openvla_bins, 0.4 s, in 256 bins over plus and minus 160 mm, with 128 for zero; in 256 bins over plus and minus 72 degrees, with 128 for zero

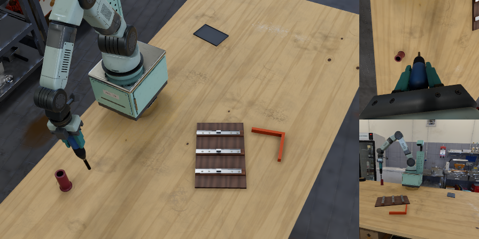R -346 77 1511, 15 63 77, 97 4 -22, 36. Camera 1465, -6 -64 -77

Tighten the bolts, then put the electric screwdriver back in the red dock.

68 126 131 128 123 133 70
